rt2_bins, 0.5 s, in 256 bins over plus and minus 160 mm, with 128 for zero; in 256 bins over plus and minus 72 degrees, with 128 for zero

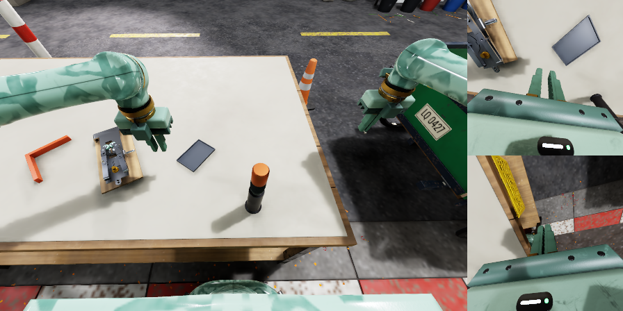R 579 -417 101, 0 1 -100, 1 -100 -1, 2. L 491 200 122, 0 0 -100, 1 -100 0, 14. Base. Camera 172 -3 524, 58 -1 -82, -1 -100 0

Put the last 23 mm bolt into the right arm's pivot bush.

0 128 128 128 128 128 128 255 128 128 128 128 128 128 223 129 111 128
